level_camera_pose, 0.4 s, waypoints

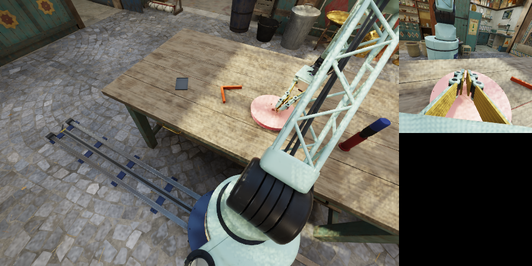R 403 576 543, -73 34 -59, -63 0 78, 6. Base. Camera 663, 0 83 56, 100 0 0
R601644386427534441437500578006 B500500500

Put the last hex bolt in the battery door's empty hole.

R603646384417518447446500584000
